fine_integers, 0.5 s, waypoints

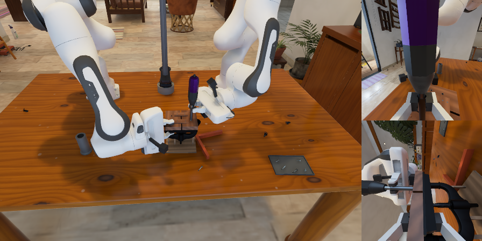R 496 15 133, -35 94 0, 0 0 -100, 34. L 474 102 206, 36 -93 4, -93 -36 1, 11. Camera 1118 3 669, -78 6 -63, 7 100 1
49611,1496,13274,-15553,-2797,2786,3359,47444,10203,20636,14485,-9786,14878,1056

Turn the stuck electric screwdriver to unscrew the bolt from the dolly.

49565,1594,13271,-15555,-2779,2764,0,47321,10176,20630,15699,-8835,16391,0
